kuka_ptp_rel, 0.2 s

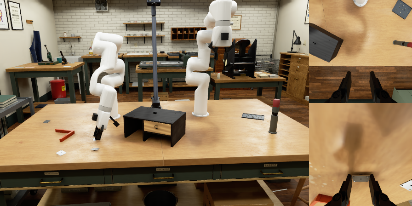R joints 54 11 -54 151 -31 19 -80, 444 -363 30, 11 -32 -94, 93 35 -1, 39. L joints 32 -10 -27 86 -5 103 -176, 460 331 470, 0 0 -100, 0 100 0, 40. Camera 1756 -84 585, -96 4 -27, 5 100 -1

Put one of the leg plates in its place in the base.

R: PTP_REL {A1 -0.07, A2 0.03, A3 0.06, A4 0.03, A5 0.04, A6 -0.01, A7 -0.08}
R: GRIP(0.0)
